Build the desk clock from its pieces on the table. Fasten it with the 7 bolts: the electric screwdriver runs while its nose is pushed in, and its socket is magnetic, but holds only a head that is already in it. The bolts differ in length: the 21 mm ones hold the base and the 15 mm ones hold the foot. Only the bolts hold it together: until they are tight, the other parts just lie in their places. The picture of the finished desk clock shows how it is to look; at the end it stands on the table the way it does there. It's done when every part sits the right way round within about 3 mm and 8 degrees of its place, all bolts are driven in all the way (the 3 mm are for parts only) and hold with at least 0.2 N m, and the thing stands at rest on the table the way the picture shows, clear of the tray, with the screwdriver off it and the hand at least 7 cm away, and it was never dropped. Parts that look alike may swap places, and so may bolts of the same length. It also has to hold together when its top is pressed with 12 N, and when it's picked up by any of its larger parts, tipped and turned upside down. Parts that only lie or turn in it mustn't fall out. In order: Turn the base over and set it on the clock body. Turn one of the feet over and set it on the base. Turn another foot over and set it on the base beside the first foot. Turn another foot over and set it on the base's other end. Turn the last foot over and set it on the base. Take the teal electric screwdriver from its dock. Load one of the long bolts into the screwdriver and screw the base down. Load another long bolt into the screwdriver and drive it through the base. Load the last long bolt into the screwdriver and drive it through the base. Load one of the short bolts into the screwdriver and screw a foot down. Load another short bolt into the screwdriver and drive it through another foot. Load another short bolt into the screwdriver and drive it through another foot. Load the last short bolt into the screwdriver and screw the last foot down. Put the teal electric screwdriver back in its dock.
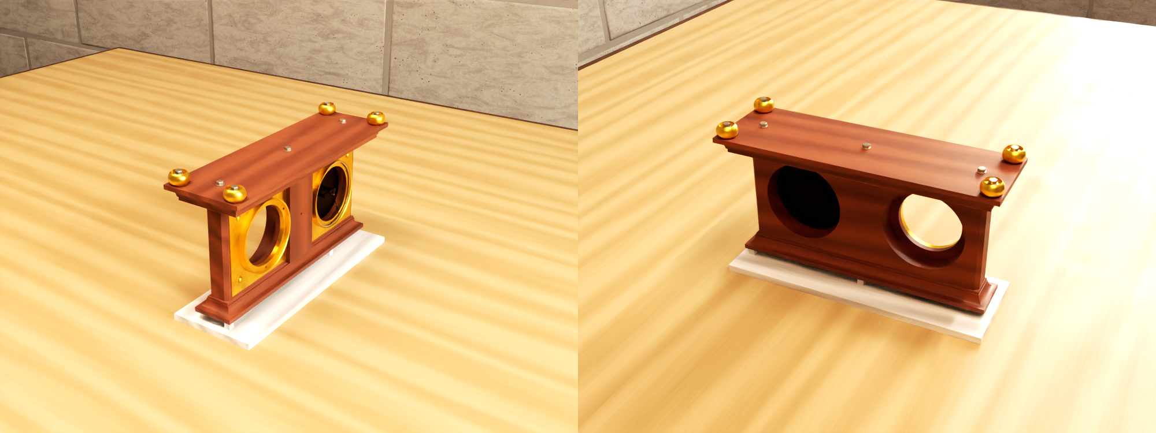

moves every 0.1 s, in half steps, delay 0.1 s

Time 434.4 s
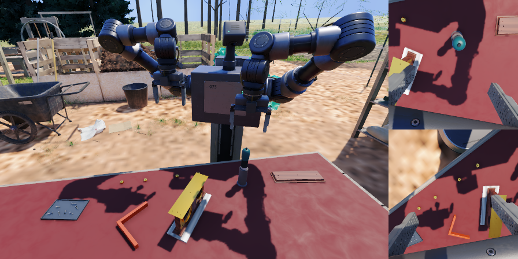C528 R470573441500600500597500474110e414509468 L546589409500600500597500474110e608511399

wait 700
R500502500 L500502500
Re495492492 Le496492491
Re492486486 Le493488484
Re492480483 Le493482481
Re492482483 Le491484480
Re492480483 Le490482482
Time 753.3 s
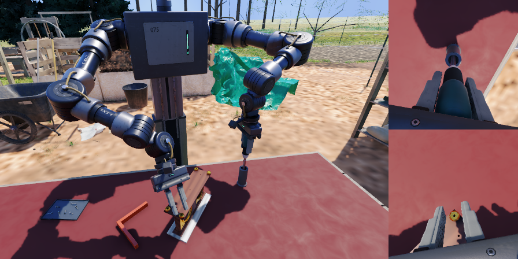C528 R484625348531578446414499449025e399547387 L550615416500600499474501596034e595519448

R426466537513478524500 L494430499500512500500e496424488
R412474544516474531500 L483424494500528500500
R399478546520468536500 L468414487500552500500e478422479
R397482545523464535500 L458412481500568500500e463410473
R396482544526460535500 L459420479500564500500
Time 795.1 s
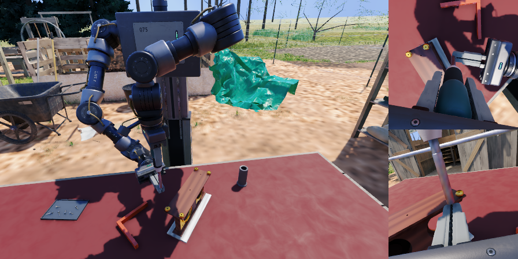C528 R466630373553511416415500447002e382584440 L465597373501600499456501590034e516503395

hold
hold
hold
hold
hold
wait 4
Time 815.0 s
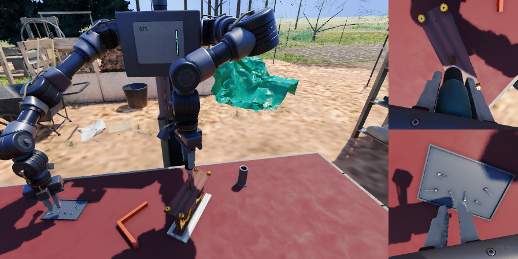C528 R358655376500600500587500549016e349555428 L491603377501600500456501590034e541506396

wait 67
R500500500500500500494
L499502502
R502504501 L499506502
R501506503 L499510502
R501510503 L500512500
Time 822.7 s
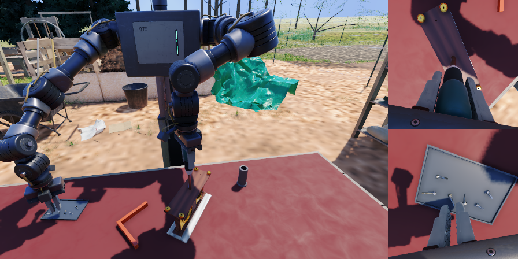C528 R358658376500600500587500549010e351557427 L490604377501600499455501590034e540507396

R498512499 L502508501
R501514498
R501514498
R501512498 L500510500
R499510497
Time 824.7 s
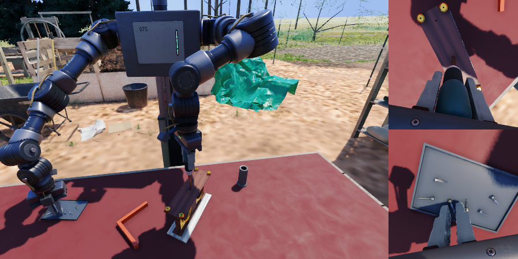C528 R358663376500600500587500549010e356559426 L491605377501600499455501590034e540507396

hold
hold
hold
hold
L500510500
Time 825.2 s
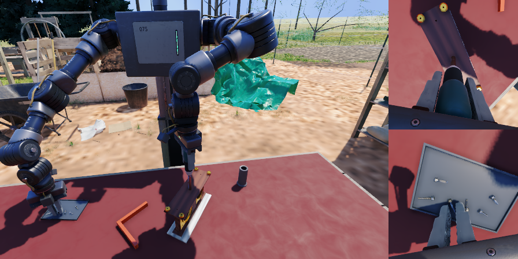C528 R358663376500600500587500549010e356559426 L491605377501600499455501590034e540507396

hold
hold
hold
hold
hold
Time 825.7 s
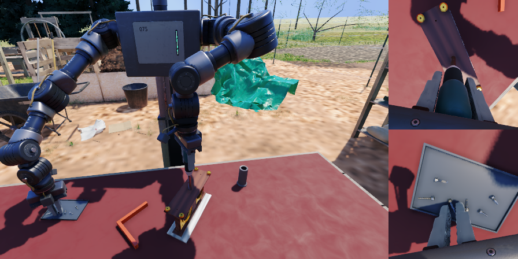C528 R358663376500600500587500549010e356559426 L490605377501600499455501589034e540507396

hold
hold
L500510500
hold
hold
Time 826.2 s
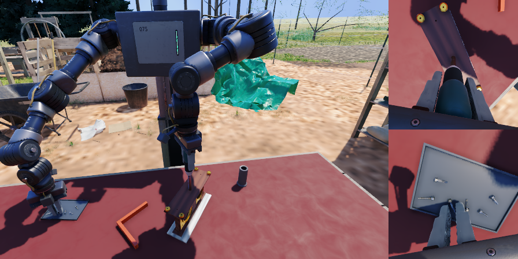C528 R358663376500600500587500549010e356559426 L490606377501600499455501589034e540508396

L502510501499500502500
hold
hold
L500508500
hold
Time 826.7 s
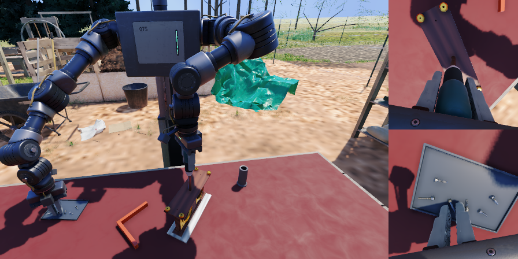C528 R358663376500600500587500549010e356559426 L491606377501600499455501589034e540508396

hold
hold
hold
hold
hold
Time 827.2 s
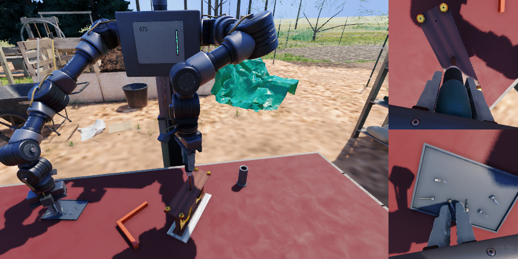C528 R358663376500600500587500549010e356559426 L490606377501600499455501589034e540508396

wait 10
L500502500500496500500
L500496500500492500500
L500492500500492500500
L502494501
L500490500500498500500
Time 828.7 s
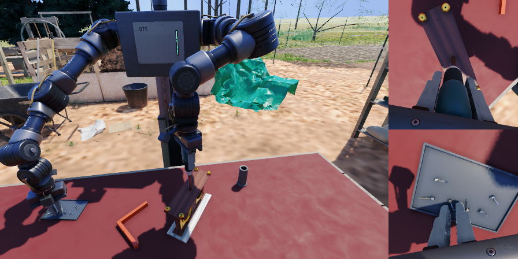C528 R358663376500600500587500549010e355559426 L490605377501600499452501587034e541507396

L500486500
L501484503
L501488503
L501486503
L500482500
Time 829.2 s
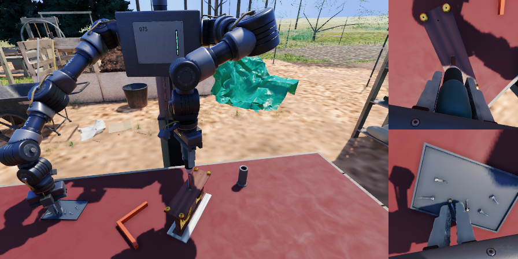C528 R357663376500600500587500549010e355559426 L490602377501600499451501587034e541506396

L493476500
L484470499
L459462498500502500500
L433456491500504500500
L410458489500506500500
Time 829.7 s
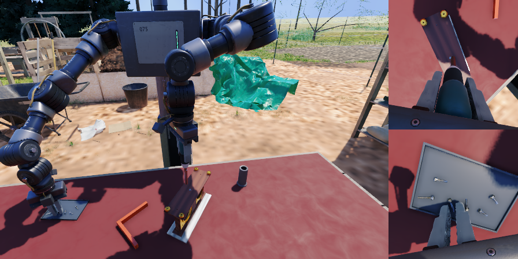C528 R358663376500600500587500549010e356559426 L484595376500600499452501588034e535501396

L403466490500506500500e407472499
Re500500500 L418484492e416474503
L445502494
L476512497500502500500
L494512499
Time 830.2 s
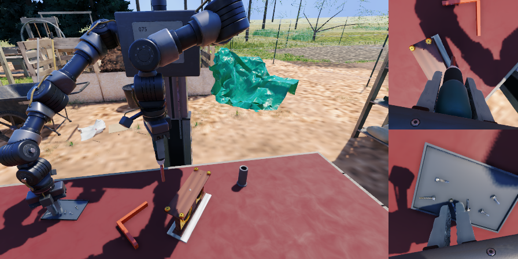C528 R357663376500600500587500549010e355559426 L466592375501600500455501589034e518498396

hold
L502502501
hold
hold
hold
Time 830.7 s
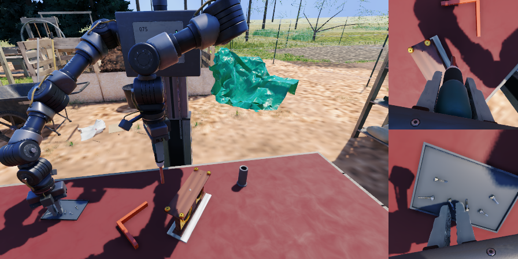C528 R357663376500600500587500549010e356559426 L467593374501600500455501590034e518498395

hold
hold
R500502500
R500508500
R500510500
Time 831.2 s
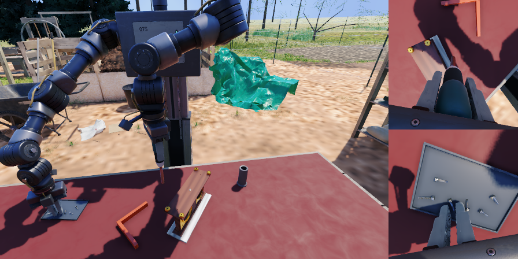C528 R357664376500600500587500549010e356559426 L467593374501600500455501590034e518498395

R500508500
R500506500
R502506501
R501506503
R501506503
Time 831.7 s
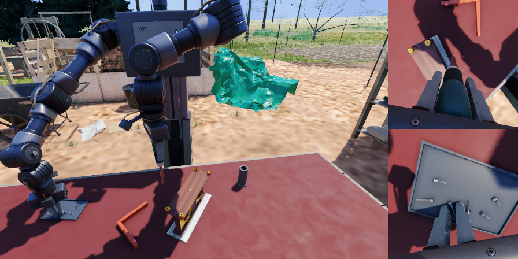C528 R358665376500600500587500549010e359560425 L467593374501600500455501590034e518498395

R500500500
R499500502
hold
hold
hold
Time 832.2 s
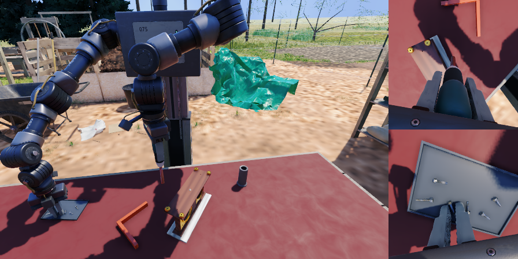C528 R357665376500600500587500549010e358560425 L467593374501600500455501590034e518498395

hold
hold
hold
R500500500500500500490
hold
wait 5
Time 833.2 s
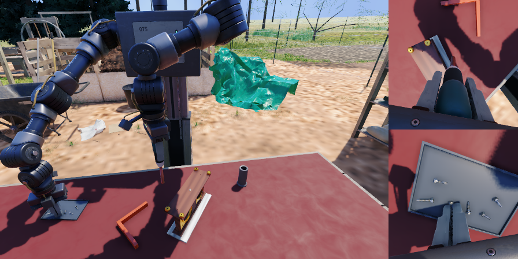C528 R357665376500600500587500549002e359560425 L467593374501600500455501590034e518498395

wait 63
R500498500
R500494500
R500488500
R502482501
R501478503
R499476502500498500500
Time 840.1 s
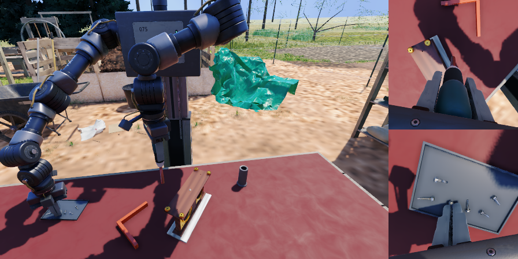C528 R358663376500600500587500549002e355559427 L467593374501600500455501590034e518498395

R508474502497492498500
R520470503493484496500
R546466505487468494500
R576462507477448491500
R598464509469432490500
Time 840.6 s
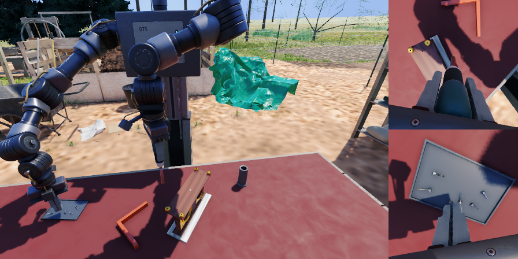C528 R363656376503600494579502562002e344557432 L467593374501600500455501590034e518498395

R607468509461420490500
R608474508456416494500
R603478505453416499500
R597480503447416505500e479504527
R591478504444418510500
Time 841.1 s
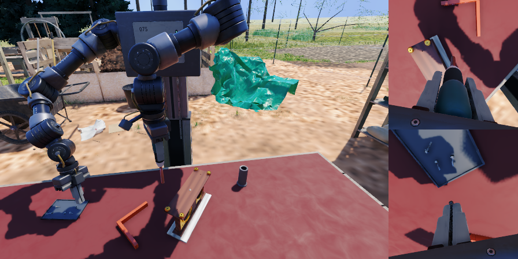C528 R388649378519593468524527593002e335558441 L467593374501600500455501590034e518498395

R587476507442422514500
R586476506439424519500
R582478504436428524500
R584478505434432527500
R587478504429438531500
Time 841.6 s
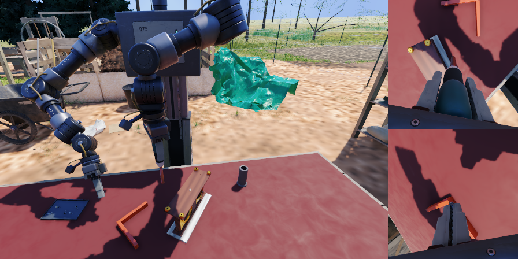C528 R409643379535575444462566565002e335562445 L467593374501600500455501590034e518498395

R588478505427442535500
R587478507425446538500e549544497
R589476508424450543500
R593474505421456545500
R594474504422464546500
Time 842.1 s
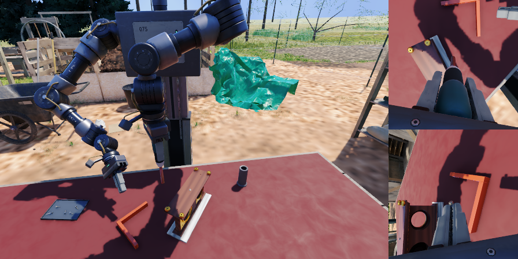C528 R431638381547548426425566495002e347572445 L467593374501600500455501590034e518498395

R601474503421468548500
R607472502421474548500
R607474493428482545500e617544490
R601478480439488538500
R579484467458494526500
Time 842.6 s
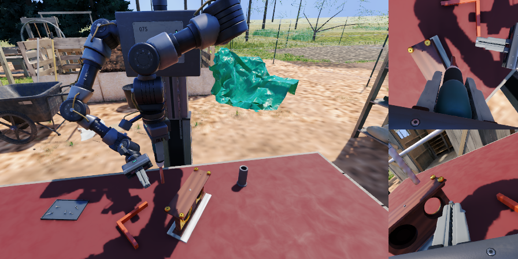C528 R456632381553517417415514449002e373584443 L467593374501600499455501590034e518498395

R553492460480498514500
R528498466
R511498479
hold
hold
